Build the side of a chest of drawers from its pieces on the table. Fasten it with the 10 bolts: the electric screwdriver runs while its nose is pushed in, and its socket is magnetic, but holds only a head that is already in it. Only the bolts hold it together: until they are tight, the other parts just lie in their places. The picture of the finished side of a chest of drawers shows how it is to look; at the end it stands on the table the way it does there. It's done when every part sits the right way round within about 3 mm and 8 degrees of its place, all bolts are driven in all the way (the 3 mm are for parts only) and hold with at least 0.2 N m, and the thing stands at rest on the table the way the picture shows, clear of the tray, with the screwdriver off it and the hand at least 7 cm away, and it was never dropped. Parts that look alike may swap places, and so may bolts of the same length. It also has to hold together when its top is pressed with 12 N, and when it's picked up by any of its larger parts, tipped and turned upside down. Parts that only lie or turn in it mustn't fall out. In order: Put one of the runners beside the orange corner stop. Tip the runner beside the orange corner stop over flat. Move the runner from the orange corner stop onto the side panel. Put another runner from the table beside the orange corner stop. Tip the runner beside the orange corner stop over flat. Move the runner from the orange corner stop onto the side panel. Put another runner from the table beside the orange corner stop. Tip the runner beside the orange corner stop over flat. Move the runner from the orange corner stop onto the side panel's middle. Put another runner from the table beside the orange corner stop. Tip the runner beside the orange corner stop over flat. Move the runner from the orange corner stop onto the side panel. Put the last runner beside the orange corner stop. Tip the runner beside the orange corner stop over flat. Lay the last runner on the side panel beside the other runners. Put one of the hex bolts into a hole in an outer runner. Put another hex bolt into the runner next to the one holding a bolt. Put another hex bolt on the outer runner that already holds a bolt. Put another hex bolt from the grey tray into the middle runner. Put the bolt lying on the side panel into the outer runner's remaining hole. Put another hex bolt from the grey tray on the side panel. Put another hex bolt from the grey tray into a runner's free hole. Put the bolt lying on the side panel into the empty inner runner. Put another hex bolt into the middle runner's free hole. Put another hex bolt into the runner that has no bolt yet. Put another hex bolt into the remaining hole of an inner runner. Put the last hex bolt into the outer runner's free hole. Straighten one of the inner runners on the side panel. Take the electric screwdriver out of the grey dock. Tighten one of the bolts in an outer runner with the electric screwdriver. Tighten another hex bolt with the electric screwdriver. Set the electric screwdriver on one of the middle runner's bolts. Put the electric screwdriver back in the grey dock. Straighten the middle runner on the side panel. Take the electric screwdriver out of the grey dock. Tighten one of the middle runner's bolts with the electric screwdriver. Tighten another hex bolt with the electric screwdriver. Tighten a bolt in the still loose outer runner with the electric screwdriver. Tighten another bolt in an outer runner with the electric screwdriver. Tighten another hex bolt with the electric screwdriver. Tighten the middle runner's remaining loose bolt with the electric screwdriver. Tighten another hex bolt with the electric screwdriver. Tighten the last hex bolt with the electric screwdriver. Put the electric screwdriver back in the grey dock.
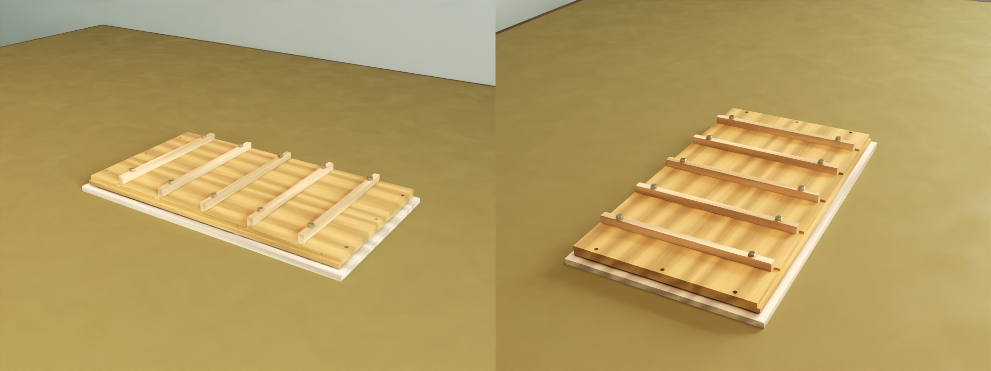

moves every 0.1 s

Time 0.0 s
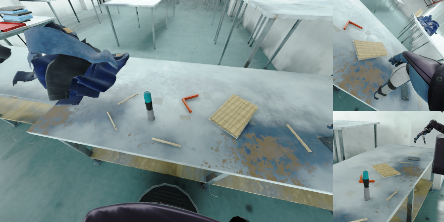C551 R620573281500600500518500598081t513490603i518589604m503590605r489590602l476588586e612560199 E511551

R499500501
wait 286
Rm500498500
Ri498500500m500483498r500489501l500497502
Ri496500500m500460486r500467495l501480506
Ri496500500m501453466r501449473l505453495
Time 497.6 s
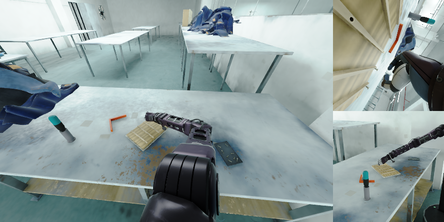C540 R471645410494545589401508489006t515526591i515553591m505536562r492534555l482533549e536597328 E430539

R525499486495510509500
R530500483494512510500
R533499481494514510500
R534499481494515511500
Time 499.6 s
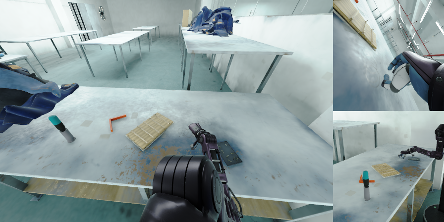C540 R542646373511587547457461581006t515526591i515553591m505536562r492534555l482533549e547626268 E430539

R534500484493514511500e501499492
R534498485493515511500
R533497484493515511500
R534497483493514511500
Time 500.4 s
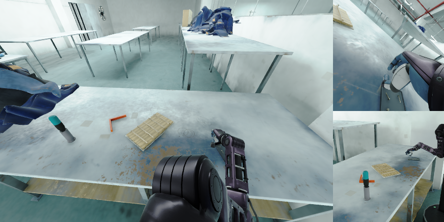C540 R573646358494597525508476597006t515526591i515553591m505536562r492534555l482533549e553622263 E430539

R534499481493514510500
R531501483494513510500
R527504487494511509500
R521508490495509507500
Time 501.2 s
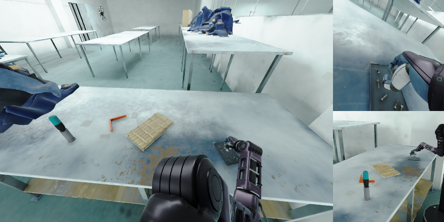C540 R589653350481597516533491594006t515526591i515553591m505536562r492534555l482533549e557619263 E430539

R499512500
R499507500
hold
hold
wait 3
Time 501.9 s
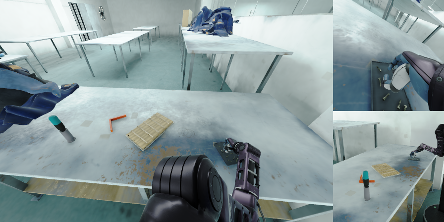C540 R589656350482597516533491594006t515526591i515553591m505536562r492534555l482533549e556620263 E430539

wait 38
R498500501500499500500
R496502504500498500500
R494504507500496500500
R492505509500495500500
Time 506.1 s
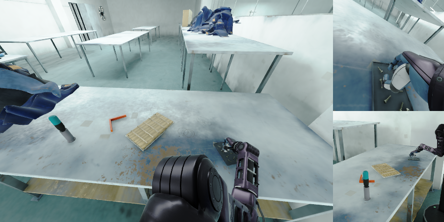C540 R588657352481597515530491595006t515526591i515553591m505536562r492534555l482533549e556620265 E430539

R492505509500494500500
R492504508500495500500
R494505506
R496506503501498499500
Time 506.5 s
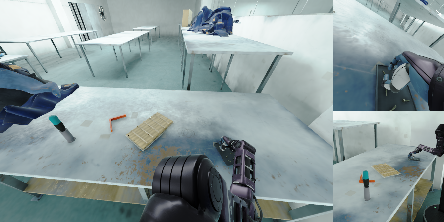C540 R585659355480597514524491597006t515526591i515553591m505536562r492534555l482533549e556619268 E430539

R497506500
R498504499500500500500
R499502499
hold
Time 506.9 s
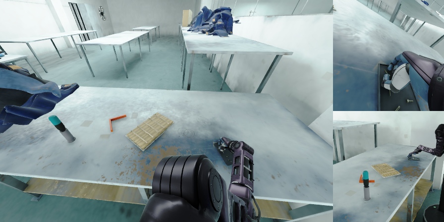C540 R585661356480597514523490597006t515526590i515553591m505536562r492534555l482533549e556620269 E430539

hold
hold
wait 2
Rt499500500
R499501499t499502500i500498500
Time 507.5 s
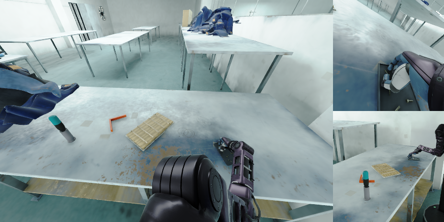C540 R585661356480597514523490597006t515526590i515553591m505536562r492534555l482533549e556620269 E430539

Rt499505500i500495500
hold
R499500500i501495500
Ri500495500
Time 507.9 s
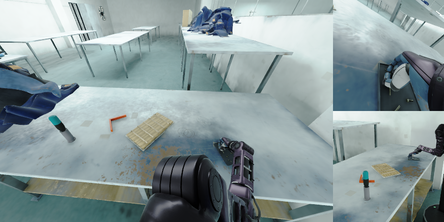C540 R585662355480597514523491597000t514531590i515548592m505536562r492534555l482533549e556620269 E430539

Rt500502501i500495500
Rt500502501i500496500
Rt500503501
R499501499t500499500i500499499
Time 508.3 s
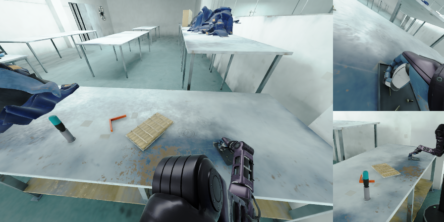C540 R585661356480597514523490597000t514533591i516544592m505536562r492534555l482533549e556620269 E430539

Rt501501499i501497498m500500499r500500499l500500499
Rm500500498r500500497l500500498
Rt500502499m500500497
Rr500500498l500500498
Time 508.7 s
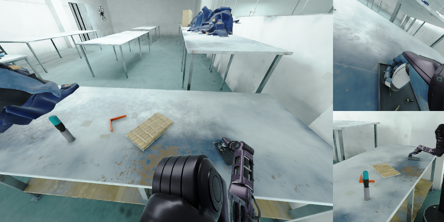C540 R585662355480597514523490597000t515533590i516543591m505536560r492534553l482533548e556620268 E430539

Rm500500498r500501498
Rm500501498
hold
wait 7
R499499500
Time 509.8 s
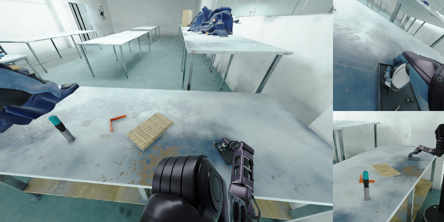C540 R585662355480597514523490597000t515533590i516543591m505537557r492535551l482533547e556620268 E430539

R499495500i500498499
R499488500t500501499m500500501
R499480500
R499475500r500499501
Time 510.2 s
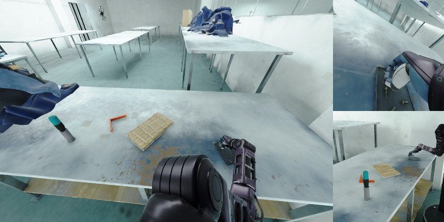C540 R585656356480597514523490597000t514532590i516543591m505537558r492535551l482533547e557619268 E430539

R499471500
R499472499
R499477499l500500501
R499485499
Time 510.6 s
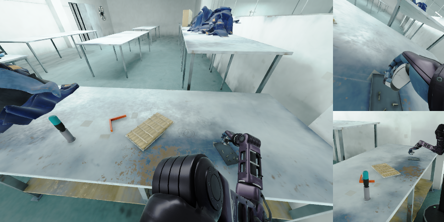C540 R585646355480597514523490597000t514532590i516543591m505537558r492534552l482533547e560616267 E430539

hold
hold
hold
Rm500500501
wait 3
Rt501502500
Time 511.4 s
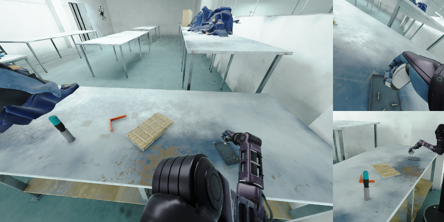C540 R585645355480597514523490597000t514532590i516543591m505537559r492534552l482533547e561616266 E430539

hold
hold
hold
Rt500501499
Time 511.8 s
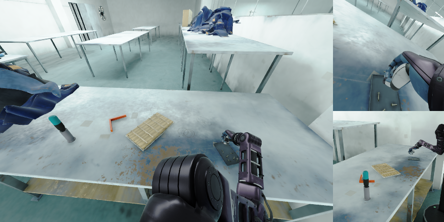C540 R585645355480597514523490597000t515532590i516543592m505537559r492534552l482533547e561616266 E430539

hold
hold
hold
hold
hold
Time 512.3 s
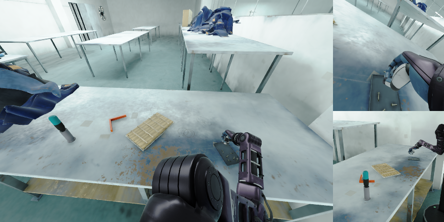C540 R585645355480597514523490597000t515532590i516543591m505537559r492534552l482533547e561616266 E430539

Ri500499500
hold
hold
Rt500502499
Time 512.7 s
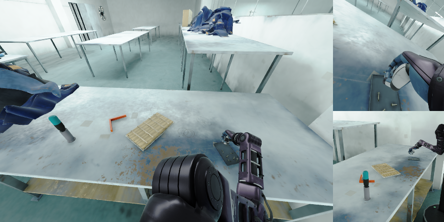C540 R585645355480597514523490597000t515532590i516543592m505537559r492534552l482533547e561616266 E430539

hold
hold
hold
R497499501501499499500
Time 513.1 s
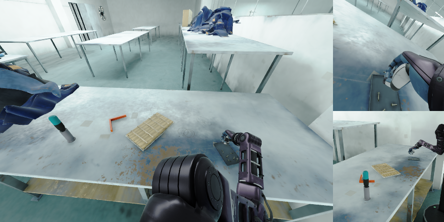C540 R585645355480597514523490597000t515532590i516543592m505537559r492534552l482533547e561616266 E430539

R491498504502496497500
R485498507503494494500t500501500r500500501
R480498510504492491500m500500501
R476499512505490490500l500500501
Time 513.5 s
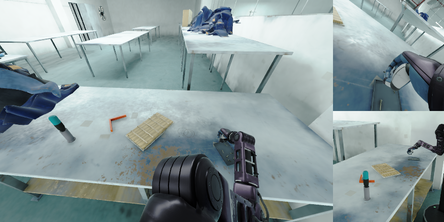C540 R579645359488598517512484598000t515532590i516543592m505537559r492534553l482533548e559617267 E430539

R473499515506488488500e490508505
R471499516507487488500
R470499516507487488500
R470499516507488487500m500500501
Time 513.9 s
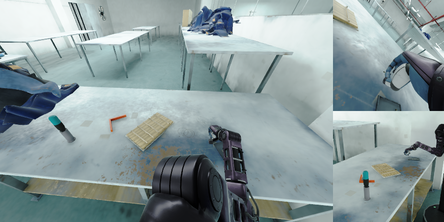C540 R567644366502597526490474596000t515532590i516543592m505537560r492534553l482533548e556620268 E430539

R469499516507488487500r500500501
R470499516507487487500
R470500517507487488500
R470500517507487488500
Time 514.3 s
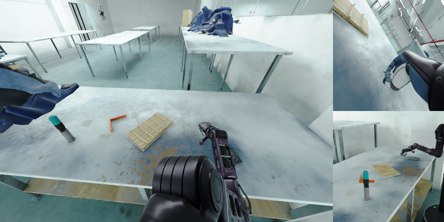C540 R555644374513592537468469590000t515532590i516543592m505537560r492534554l482533548e553622271 E430539

R470499516507487487500
R471498516507488487500
R472498515506488487500e495502512
R472498515506487487500
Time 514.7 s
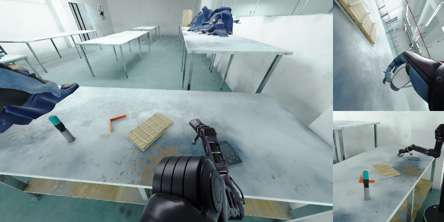C540 R544644381523585548447469579000t515532590i516543592m505537560r492534554l482533548e551623275 E430539

R471499515507487488500
R470500515507487488500
R470500515507487487500
R471499516507487487500
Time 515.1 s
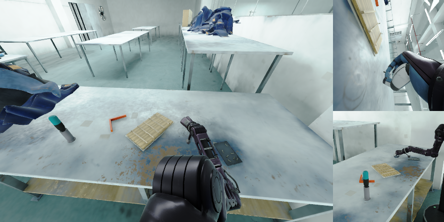C540 R532643388527574561428474564000t515533590i516543592m505537560r492534554l482533548e551622281 E430539

R471499516506487487500
R470500515506488488500
R469499515507488488500
R469500515507487487500e495496521
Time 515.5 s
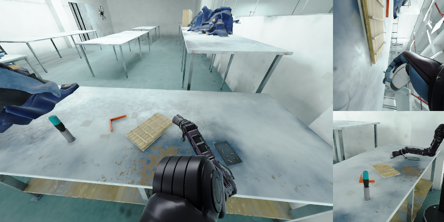C540 R520643395528563573414483548000t515533590i516543592m505537560r492534554l482533548e550620289 E430539

R470500515507487487500
R471500514506487488500
R473501513506487488500
R475502512506488488500
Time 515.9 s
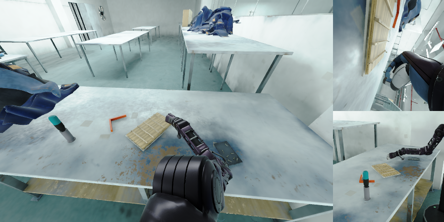C540 R509643400524552582405494532000t515533590i516543592m505537560r492534554l482533548e549617298 E430539

R477503511506490490500
R481504510504492492500
R486506508503494494500
R491505505502496496500
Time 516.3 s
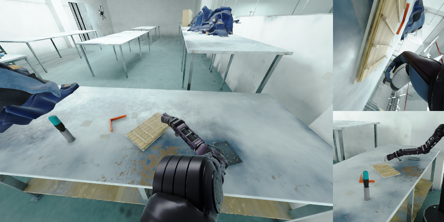C540 R501645405520543588402505520000t515533590i516543592m505537560r492534554l482533548e547614305 E430539

hold
hold
hold
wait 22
R499500500
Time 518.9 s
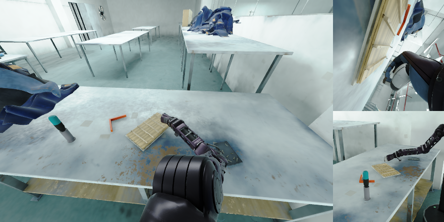C540 R501646406520543588402506519000t515533590i516543592m505537560r492534554l482533548e547614306 E430539

R499503500
R500506500500500501500
R500509500
R500511500499500501500
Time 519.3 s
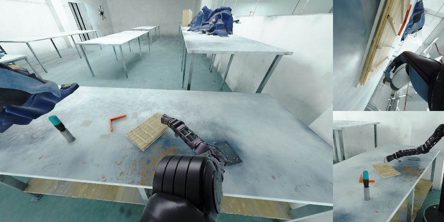C540 R501649406519544588402505519000t515533590i516543592m505537560r492534554l482533548e546614306 E430539

R500510500
R500508499500500501500
R499506499
R499504499
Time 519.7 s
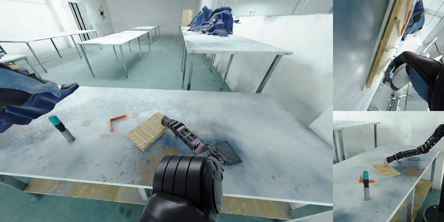C540 R501652406519544588402503519000t515533590i516543592m505537560r492534554l482533548e546614307 E430539

R499502499
hold
hold
hold
hold
hold
hold
hold
hold
hold
hold
hold
hold
hold
R499499499
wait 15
R499500498
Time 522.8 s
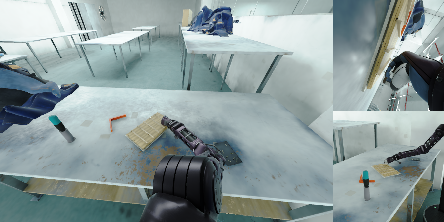C540 R501653406519544588402504519000t515533590i516543592m505537560r492534554l482533548e546614307 E430539

R499502497
R499502497
hold
hold
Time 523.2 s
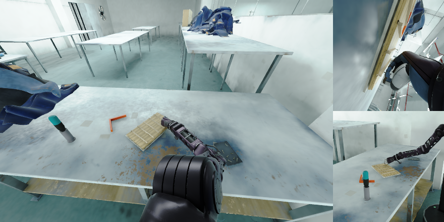C540 R501653405519544588402504519000t515533590i516543592m505537561r492534554l482533548e546614306 E430539

Ri500499499
hold
hold
hold
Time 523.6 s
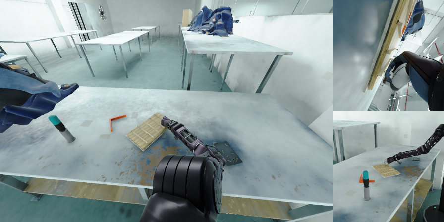C540 R501653405519544588402503519000t515533590i516543591m505537561r492534554l482533548e546614306 E430539

hold
hold
hold
hold
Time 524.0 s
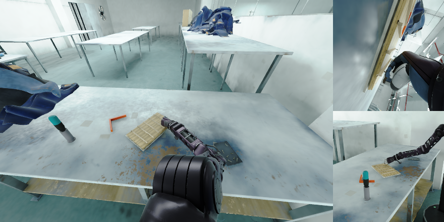C540 R501653405519544588402503519000t515533590i516542591m505537561r492534554l482533548e546614306 E430539

hold
hold
hold
hold
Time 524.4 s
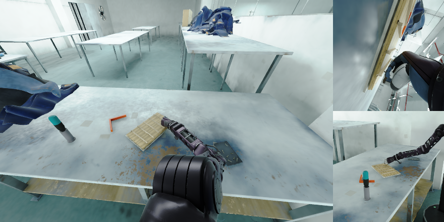C540 R501653405519544588402503519000t515533590i516542591m505537561r492534554l482533548e546614306 E430539

hold
hold
hold
hold
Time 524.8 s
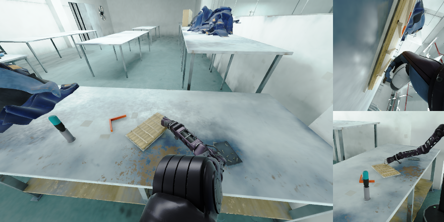C540 R501653405519544588402503519000t515533590i516542591m505537561r492534554l482533548e546614306 E430539

hold
hold
hold
hold
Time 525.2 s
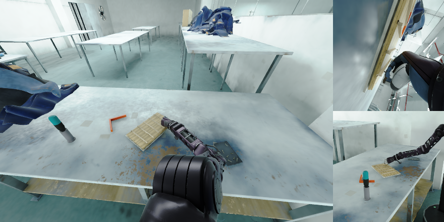C540 R501653405519544588402503519000t515533590i516542591m505537561r492534554l482533548e546614306 E430539

hold
hold
hold
hold
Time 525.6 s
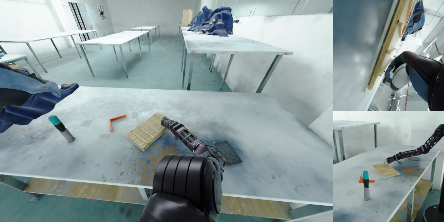C540 R501653405519544588402503519000t515533590i516542591m505537561r492534554l482533548e546614306 E430539

hold
hold
hold
hold
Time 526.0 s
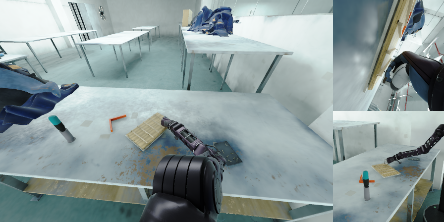C540 R501653405519544588402503519000t515533590i516542591m505537561r492534554l482533548e546614306 E430539

hold
hold
hold
hold
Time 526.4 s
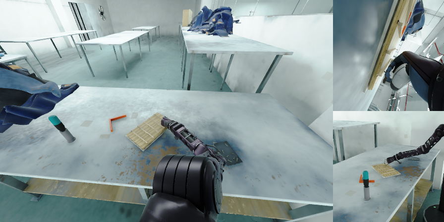C540 R501653405519544588402503519000t515533590i516543591m505537561r492534554l482533548e546614306 E430539

R500498499
R500496499i500499500r500500499
R499491499
R499486500m500500499
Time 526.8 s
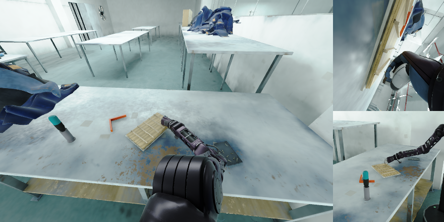C540 R501651405519544588402503519000t515533590i516542591m505537561r492534553l482533548e546614306 E430539

R500483498498500501500
R500482496495501502500t500501499
R501487494491502504500i500499499
R503493492487503505500e507492503
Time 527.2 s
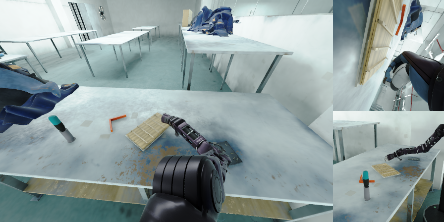C540 R502645404518553583402501521000t515533590i516542591m505537560r492534553l482533548e549612306 E430539

R505497490484504506500
R506499488483504507500
R506499488483504507500
R506499489482504506500t500501500
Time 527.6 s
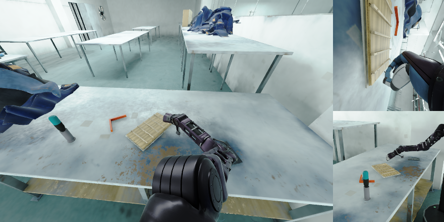C540 R505646399517573566404498527000t515533590i516542591m505537560r492534553l482533548e553608307 E430539

R505499489483504506500
R505500489483504507500
R505500489483504507500
R504500490483504507500
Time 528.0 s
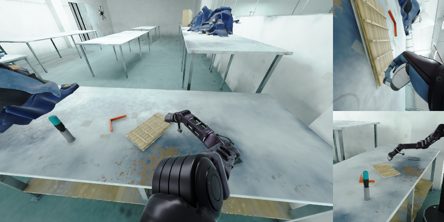C540 R507646394512588545406496533000t515533590i516542591m505537560r492534553l482533548e556603309 E430539

R504500490482504506500
R504499490482504506500
R505499490483504506500
R505500489483504507500
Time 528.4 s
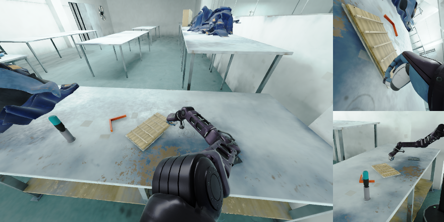C540 R509647389505598521408496539000t515533590i516542591m505537560r492534553l482533548e556600312 E430539

R506500489483504507500
R506500490483504506500
R505500490483504506500
R505501490483504507500
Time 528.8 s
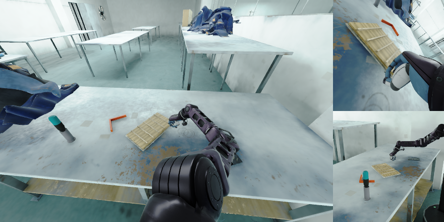C540 R511647384497600499410498544000t515533590i516542591m505537560r492534553l482533548e555599314 E430539

R504503491485504506500
R503506493487503505500
R501511495492502503500
R500516497496501501500
